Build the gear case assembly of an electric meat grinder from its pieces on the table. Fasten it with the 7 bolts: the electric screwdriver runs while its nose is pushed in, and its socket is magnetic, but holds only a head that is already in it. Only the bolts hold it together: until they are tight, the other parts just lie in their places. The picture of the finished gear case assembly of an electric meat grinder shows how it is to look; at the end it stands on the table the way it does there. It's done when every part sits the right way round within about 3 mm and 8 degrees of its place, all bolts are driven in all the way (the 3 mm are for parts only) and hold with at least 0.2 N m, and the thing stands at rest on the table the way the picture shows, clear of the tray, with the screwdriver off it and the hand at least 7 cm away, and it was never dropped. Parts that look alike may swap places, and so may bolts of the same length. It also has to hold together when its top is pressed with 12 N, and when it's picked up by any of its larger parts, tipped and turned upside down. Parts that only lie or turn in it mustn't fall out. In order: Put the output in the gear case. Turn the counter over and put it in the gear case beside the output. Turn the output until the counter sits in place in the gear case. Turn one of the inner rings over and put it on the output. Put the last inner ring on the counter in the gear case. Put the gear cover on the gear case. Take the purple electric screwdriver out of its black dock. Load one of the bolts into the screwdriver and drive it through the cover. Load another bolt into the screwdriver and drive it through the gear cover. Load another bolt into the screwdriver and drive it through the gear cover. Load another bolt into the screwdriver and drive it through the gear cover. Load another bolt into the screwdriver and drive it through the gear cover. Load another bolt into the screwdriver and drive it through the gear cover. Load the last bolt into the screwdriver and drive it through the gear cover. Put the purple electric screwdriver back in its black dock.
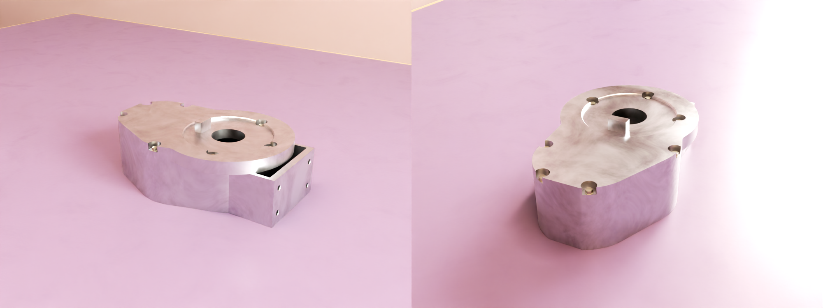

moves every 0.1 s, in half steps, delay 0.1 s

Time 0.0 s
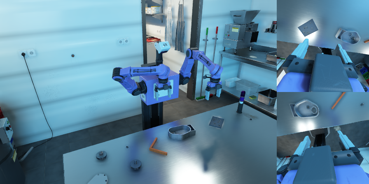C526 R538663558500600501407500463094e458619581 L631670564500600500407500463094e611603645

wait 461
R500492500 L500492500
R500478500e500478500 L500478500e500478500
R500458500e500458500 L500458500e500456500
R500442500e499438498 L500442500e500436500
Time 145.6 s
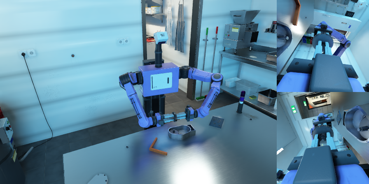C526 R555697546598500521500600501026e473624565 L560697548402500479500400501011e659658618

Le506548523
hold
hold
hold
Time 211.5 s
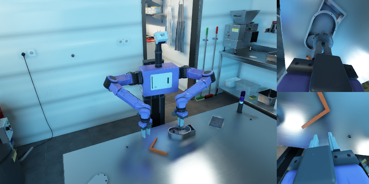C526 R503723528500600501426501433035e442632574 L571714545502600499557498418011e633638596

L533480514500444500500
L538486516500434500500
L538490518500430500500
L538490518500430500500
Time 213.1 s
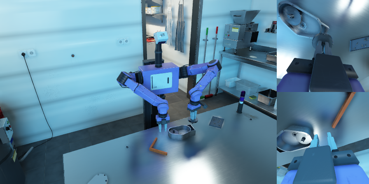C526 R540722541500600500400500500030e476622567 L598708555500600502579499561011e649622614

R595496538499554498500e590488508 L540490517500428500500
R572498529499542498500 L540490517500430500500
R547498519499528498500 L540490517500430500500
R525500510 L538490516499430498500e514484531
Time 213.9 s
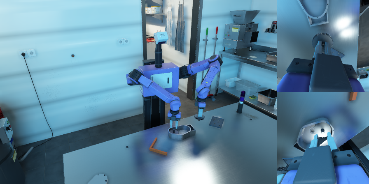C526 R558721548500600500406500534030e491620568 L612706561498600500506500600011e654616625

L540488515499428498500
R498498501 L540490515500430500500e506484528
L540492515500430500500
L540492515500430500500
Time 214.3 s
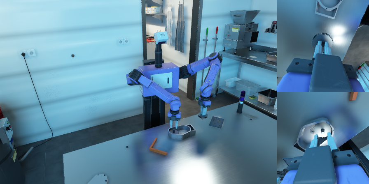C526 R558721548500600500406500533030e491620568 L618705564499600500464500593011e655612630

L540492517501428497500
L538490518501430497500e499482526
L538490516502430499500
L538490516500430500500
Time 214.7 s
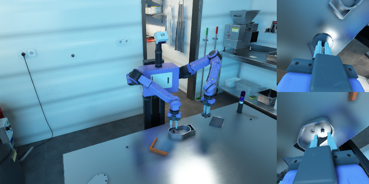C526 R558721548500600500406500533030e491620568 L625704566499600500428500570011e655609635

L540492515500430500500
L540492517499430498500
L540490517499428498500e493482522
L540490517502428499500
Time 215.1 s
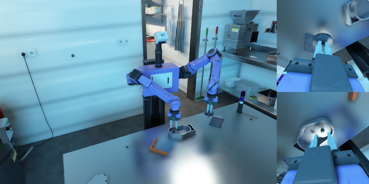C526 R558721548500600500406500533030e491620568 L632703569499600499406499534011e654605639

L540490517502430499500
L539490513500436500500
L534490511499446498500
L522492509500458500500
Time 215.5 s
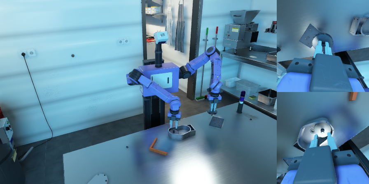C526 R558721548500600500406500533030e491620568 L639702571499600500400499494011e652602642

L514494508500472500500
hold
L503496501
hold
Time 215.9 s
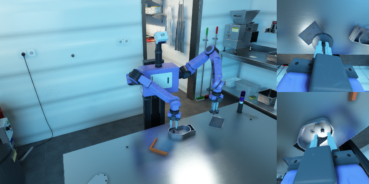C526 R558721548500600500406500533030e491620568 L641702572499600500402499478011e651601643

hold
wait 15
R500508500
R499516498
R501532497
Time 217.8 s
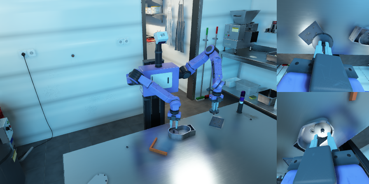C526 R558722548500600500406500533030e491621568 L641702572499600500402499478011e651601642

R501542497500502500500
R499548498e511530490
R498544501
R498532501
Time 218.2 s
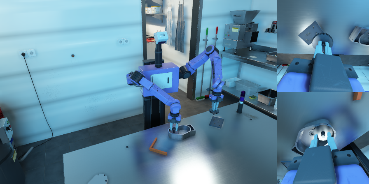C526 R558729547500600501406499534030e493625567 L642702572499600500402499478011e651601643

R498520501
R498510501
hold
R500502500
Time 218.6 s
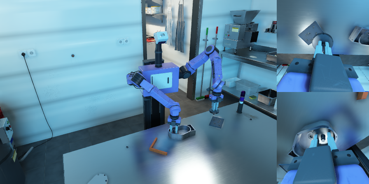C526 R558733547500600501406500534030e494627566 L641702572499600500402499478011e651601642

R500500500
R500500500500500500470
hold
hold
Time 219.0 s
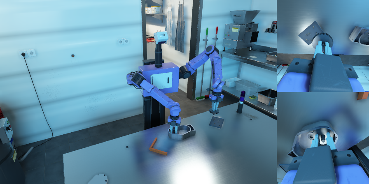C526 R558733547500600501406499534015e494627566 L641702572499600500402499478011e651601642

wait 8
R500498500500498500500
R500500500500488500500
R500500500500474500500
R500500500499456498500
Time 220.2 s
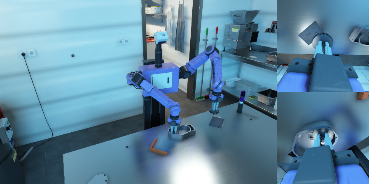C526 R558733547500600501405499531015e494627566 L641702572499600500402499478011e651601642

R501500502499440498500e479520490
R501500502500430500500
R500500500500426500500
R500500500500424500500e481526490
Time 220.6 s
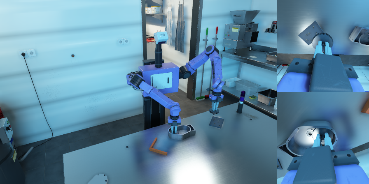C526 R558733547500600500400500496015e491630564 L641702572499600500402499478011e651601643

R500500500500424500500
R501500502500424500500
R501500502500428500500
R499500503500438500500e485520493
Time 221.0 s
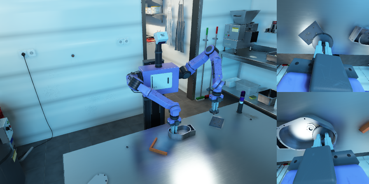C526 R558733547500600500412500453015e488634563 L641702572499600500402499478011e651601643

R498500501500454500500
R498500501500472500500
hold
hold
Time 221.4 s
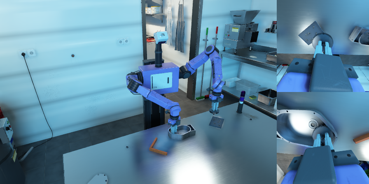C526 R558733547500600500427500431015e487636562 L641702572499600500402499478011e651601642

hold
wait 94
R498498501500500500514
R498498501500500500511
hold
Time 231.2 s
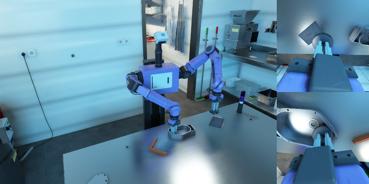C526 R558733547500600500428500431029e487636562 L641702572499600500402499478011e651601642

hold
L496496499500498500500
R501492502 L486498497500496500500e495500491
R501480502 L468500488500490500500
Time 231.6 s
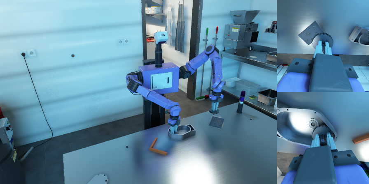C526 R558733547500600500428500431026e487636562 L641702572499600500403499477011e650601642

R500464500 L442502481500482500500
R493454498 L420504472500476500500e456484448
R479450495 L402506463500470500500
R460454489 L391508459500466500500
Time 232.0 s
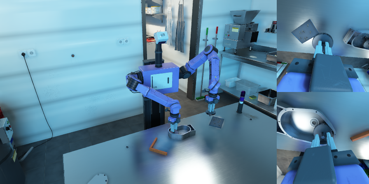C526 R557726547500600500428500431026e484632563 L629703567499600500406500465011e644598634

R435468479e436484504 L387506458498464501500e428486431
R413484472 L384506457498464501500
R398494467502502499500 L382506458499464503500
R391498465e409502512 L382508456499464503500
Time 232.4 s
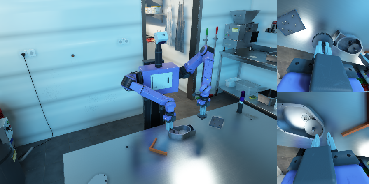C526 R544722543501600500428500431026e472629564 L610705560499600500416499446011e630596622

R388500462 L382508456499462503500
R386502461 L384508455498462501500
R384502461e410512527 L384506457498464501500e413514453
R382504462499502503500 L388506460498464501500
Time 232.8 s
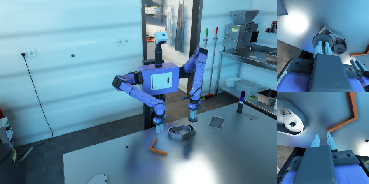C526 R525722536501600500427501432026e456630568 L590707552499600499430499428011e614597612

R384502463 L395506462498468501500
R387502465501502502500e424516536 L409504467498472501500
R389498464 L432502476498478501500
R390500468500502500500 L456500484498486501500
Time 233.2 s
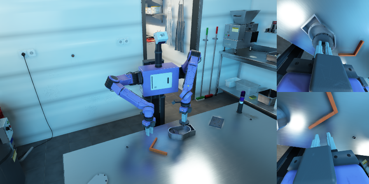C526 R505722530501600500426501432026e442633574 L573708546499600499444498417011e602601607

R398500471
R412500475e453518530
R433500480 L500496500
R457500488501502502500
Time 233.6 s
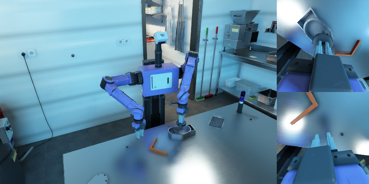C526 R489722525501600500426501433026e433636580 L570708545498600498446498416011e599601607

R478500493
R491500499
hold
hold
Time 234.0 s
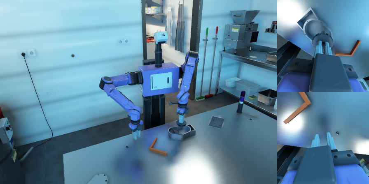C526 R486723524501600500426501433026e432636581 L570709545499600498446498416011e599601606

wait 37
L500498500
L499508503500502500500
L499522503500504500500
L499536503502508499500
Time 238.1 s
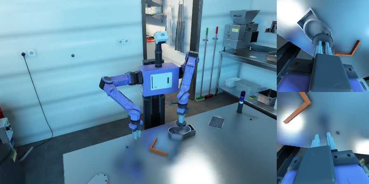C526 R486723524501600500426501433026e432636581 L570710545499600498446498416011e599602606

L499546503503510501500
L498552501
L498552501e500534477
L500548500
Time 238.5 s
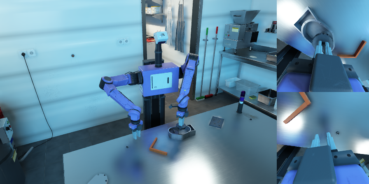C526 R486723524501600500426501433026e432636581 L570718545498600499442499419011e599607602

L500542500
L500530500
L498520501497502499500
L498510501498508501500
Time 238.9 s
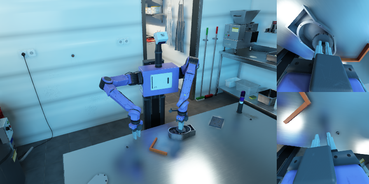C526 R486723524501600500426501433026e432636581 L570726545498600499442498419011e598611599

L498502501500516500500
L497498499500522500500
L497498499500524500500
L497498499500524500500
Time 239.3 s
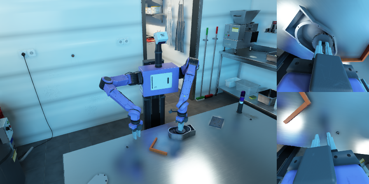C526 R486723524501600500426501433026e432636581 L570727545498600499434498425011e599612598

L496496499500524500500
L496496499500524500500
L496496499501522502500
hold
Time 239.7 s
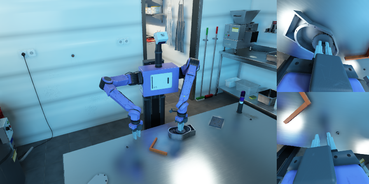C526 R486723524501600500426501433026e432636581 L569727545499600499424499435011e600613598

hold
hold
hold
hold
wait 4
